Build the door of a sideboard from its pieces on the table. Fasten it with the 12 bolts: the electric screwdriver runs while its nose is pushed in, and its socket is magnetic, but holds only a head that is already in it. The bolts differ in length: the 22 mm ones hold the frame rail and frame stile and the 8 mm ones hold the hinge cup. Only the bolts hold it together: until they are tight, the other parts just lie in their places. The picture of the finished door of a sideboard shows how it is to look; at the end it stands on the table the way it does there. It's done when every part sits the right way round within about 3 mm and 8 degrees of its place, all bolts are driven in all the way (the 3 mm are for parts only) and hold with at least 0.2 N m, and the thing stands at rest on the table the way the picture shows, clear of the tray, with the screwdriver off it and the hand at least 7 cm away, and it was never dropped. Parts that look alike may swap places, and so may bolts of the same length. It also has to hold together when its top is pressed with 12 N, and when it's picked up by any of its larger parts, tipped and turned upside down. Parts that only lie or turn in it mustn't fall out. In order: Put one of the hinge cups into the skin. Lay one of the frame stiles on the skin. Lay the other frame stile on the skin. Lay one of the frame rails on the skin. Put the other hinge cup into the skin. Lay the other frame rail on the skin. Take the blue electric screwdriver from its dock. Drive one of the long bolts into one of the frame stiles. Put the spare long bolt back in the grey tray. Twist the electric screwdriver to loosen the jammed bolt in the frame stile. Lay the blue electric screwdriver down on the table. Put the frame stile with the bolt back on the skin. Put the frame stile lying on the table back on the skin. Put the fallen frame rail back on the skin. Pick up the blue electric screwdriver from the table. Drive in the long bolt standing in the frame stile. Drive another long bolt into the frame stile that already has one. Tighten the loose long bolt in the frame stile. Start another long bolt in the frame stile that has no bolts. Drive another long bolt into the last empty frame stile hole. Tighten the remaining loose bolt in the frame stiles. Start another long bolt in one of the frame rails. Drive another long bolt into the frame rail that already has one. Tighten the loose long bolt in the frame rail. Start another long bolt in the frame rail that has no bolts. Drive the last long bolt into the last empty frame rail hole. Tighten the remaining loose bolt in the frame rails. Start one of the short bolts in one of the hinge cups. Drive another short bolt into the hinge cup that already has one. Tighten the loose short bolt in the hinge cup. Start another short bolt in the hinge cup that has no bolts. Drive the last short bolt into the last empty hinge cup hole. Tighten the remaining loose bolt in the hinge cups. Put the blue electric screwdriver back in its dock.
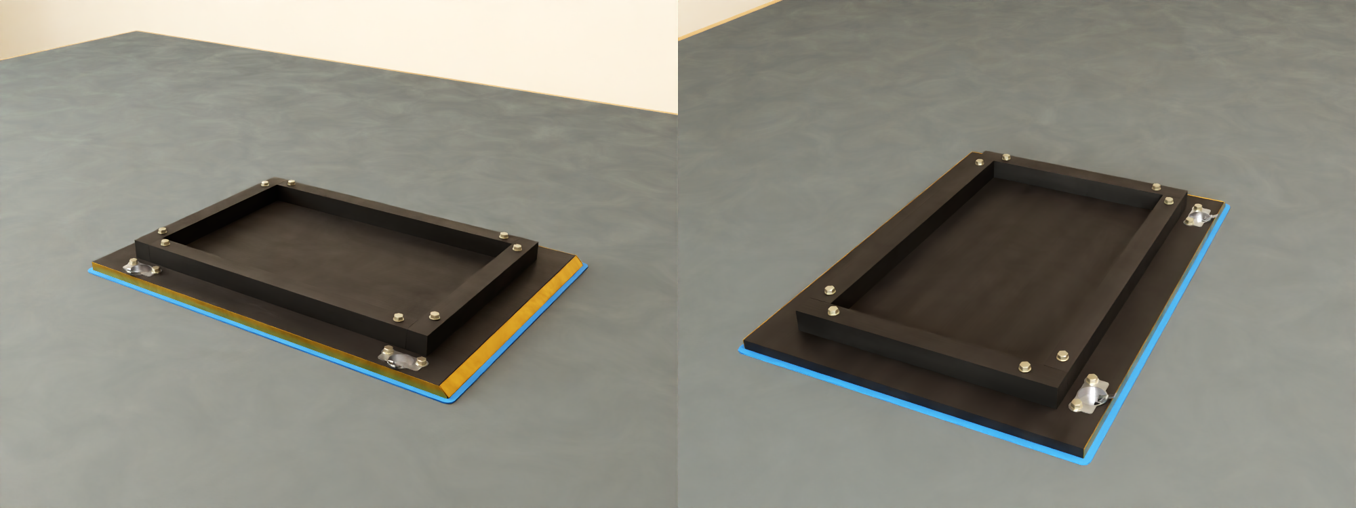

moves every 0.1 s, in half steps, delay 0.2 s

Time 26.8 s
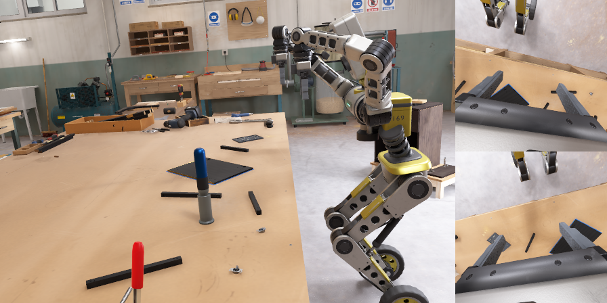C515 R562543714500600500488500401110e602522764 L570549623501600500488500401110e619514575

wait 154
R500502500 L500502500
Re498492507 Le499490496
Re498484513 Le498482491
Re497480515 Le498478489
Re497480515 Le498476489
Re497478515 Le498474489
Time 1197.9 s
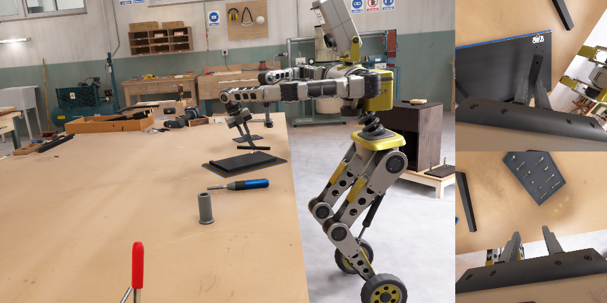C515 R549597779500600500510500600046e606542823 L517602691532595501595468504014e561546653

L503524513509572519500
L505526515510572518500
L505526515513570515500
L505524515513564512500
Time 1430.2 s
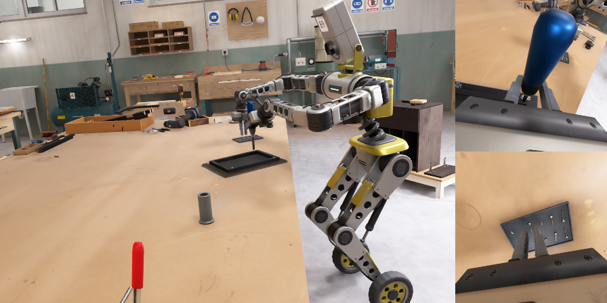C515 R516619794500600500596500528013e585554815 L523589709461552576589500546035e579566604

hold
hold
hold
L500506500
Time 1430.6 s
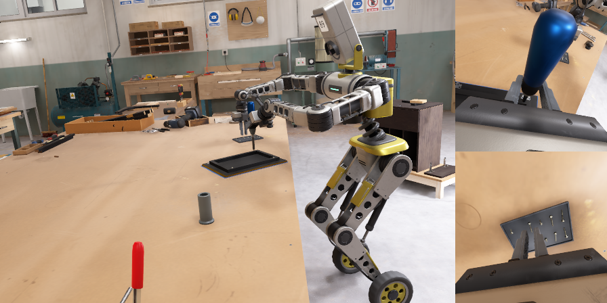C515 R516619794500600500596500528013e585554815 L523589709460552576589500546035e579566604

hold
L500508500
L498510501
L498512501499500498500
L500512500
L500512500
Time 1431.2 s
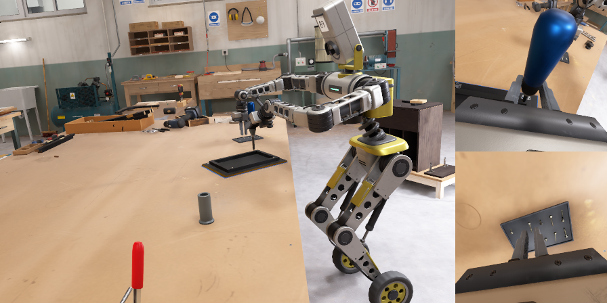C515 R516619794500600500596500528013e585554815 L523590709460552576589500546035e579567604

L500514500499500498500
hold
L500512500
hold
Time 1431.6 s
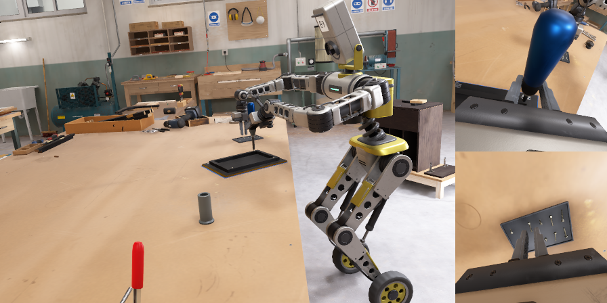C515 R516619794500600500596500528013e585554815 L523590709460552576589500546035e579567604

L500512500
hold
hold
hold
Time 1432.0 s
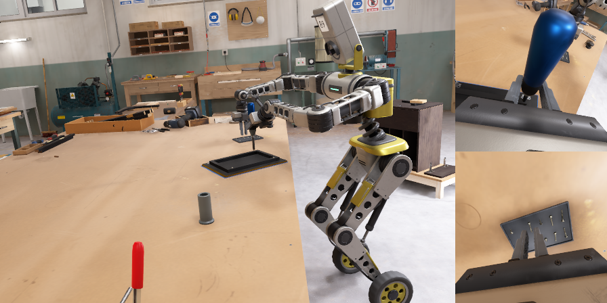C515 R516619794500600500596500528013e585554815 L523591709460552576589500546035e579567604

L500512500497500497500
hold
hold
hold
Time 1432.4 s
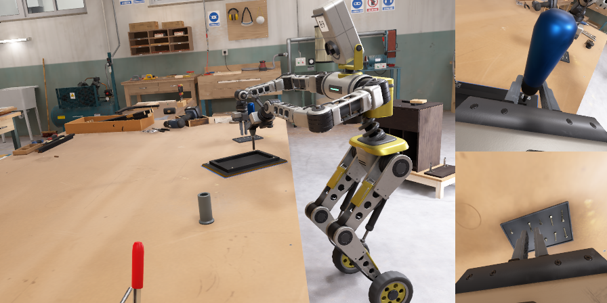C515 R516619794500600500596500528013e585554815 L523591709461552576589500546035e579567604

hold
hold
hold
hold
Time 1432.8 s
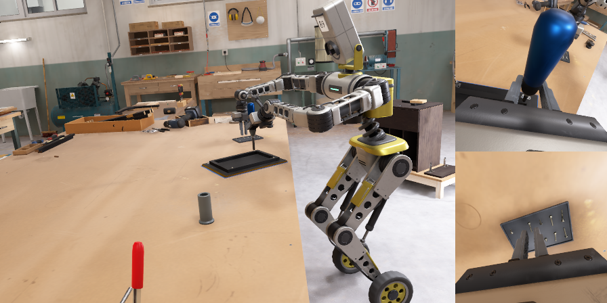C515 R516619794500600500596500528013e585554815 L523591709461552576589500546035e579567604

hold
hold
L500510500
hold
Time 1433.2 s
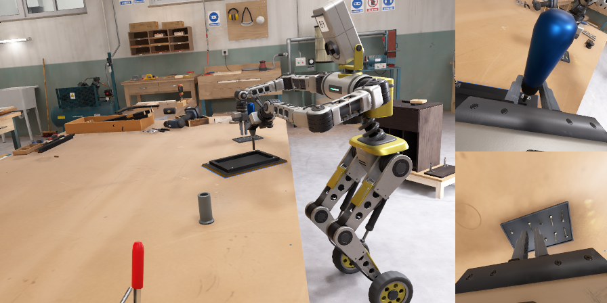C515 R516619794500600500596500528013e585554815 L523591709461552576589500546035e579567604

hold
hold
hold
hold
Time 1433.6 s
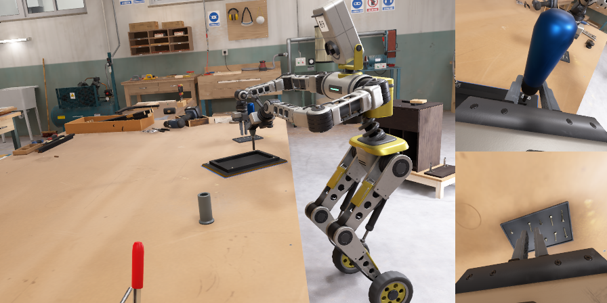C515 R516619794500600500596500528013e585554815 L523591709461552576589500546035e579567604

hold
hold
hold
hold
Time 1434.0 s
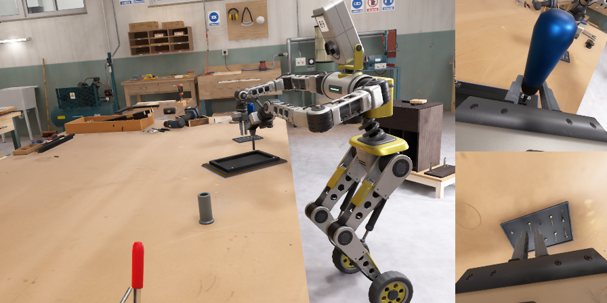C515 R516619794500600500596500528013e585554815 L523591709461552576589499546035e579567604

hold
hold
hold
hold
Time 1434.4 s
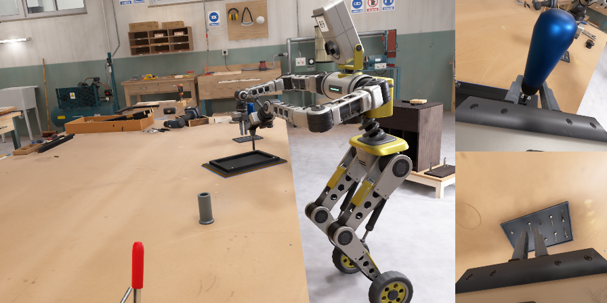C515 R516619794500600500596500528013e585554815 L523591709461552576589499546035e579567604

L500506500
L500500500
L500496500
L500492500
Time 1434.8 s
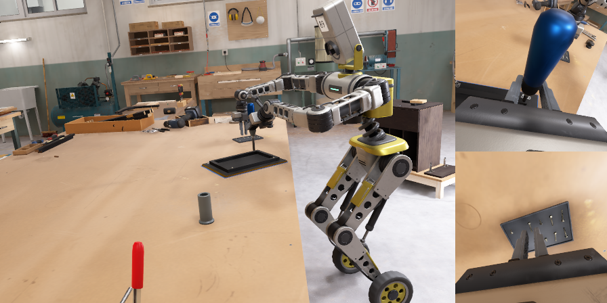C515 R516619794500600500596500528013e585554815 L523591709461552576589499546035e579567604

L500490500
hold
hold
hold
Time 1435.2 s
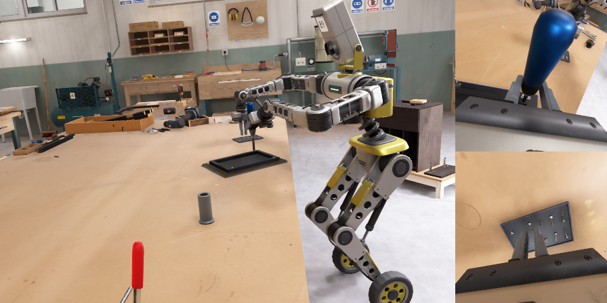C515 R516619794500600500596500528013e585554815 L523591709461553575589499546035e579566605

L500496500
L500496500
hold
hold
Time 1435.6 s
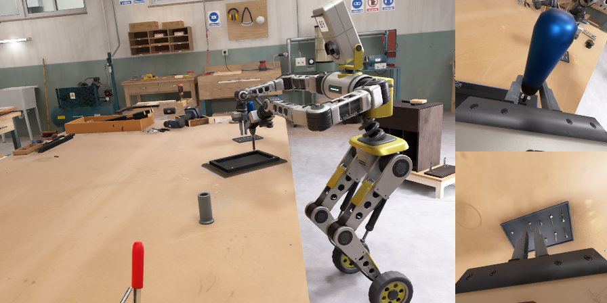C515 R516619794500600500596500528013e585554815 L523590709461554575589499546035e579566605

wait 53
L500494500
L500490500
L500490500
L500492500
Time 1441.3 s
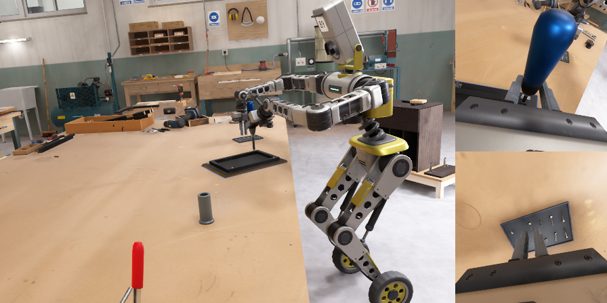C515 R516619794500600500596500528013e585554815 L523589709461553575589499546035e578566605

L500494500
hold
hold
hold
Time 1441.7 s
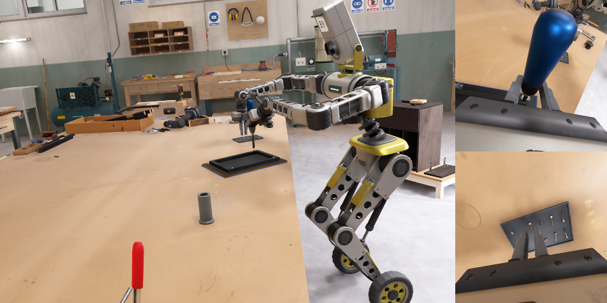C515 R516619794500600500596500528013e585554815 L523588709461553575589499546035e578565605

hold
L502498499
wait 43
R503500500 L500492500
R508496501500498500500 L501470502
R515490503500494500500 L503450503
R530480504500490500500 L503460503
R544478505500486500500 L501484502
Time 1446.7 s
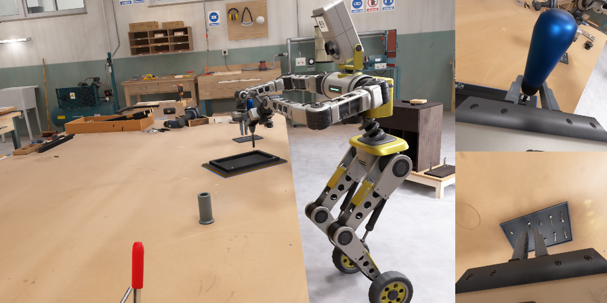C515 R517619794500600500596500529013e585554815 L523586709461553575589499546035e578564605

R546486505500486500500 L500496500
R541496504500488500500
R527510503500492500500
R514520501
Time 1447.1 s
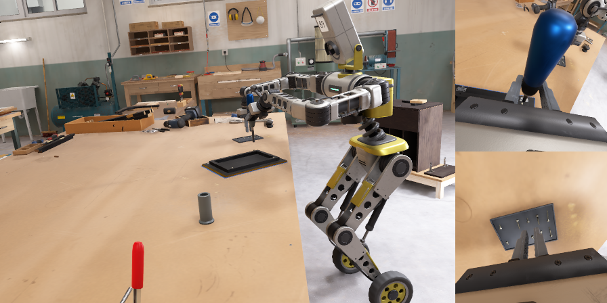C515 R524615795500600500593500536013e593553818 L523581709461554575589499546035e578561605

R506520500
R503512500
R500506500
hold
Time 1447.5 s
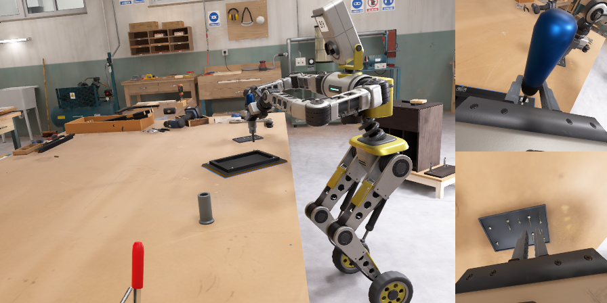C515 R529618796500600500591500540013e596553820 L523581709461553575589499546035e578561605

hold
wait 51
R500502503
R498506507500502500500
R496512511500504500500
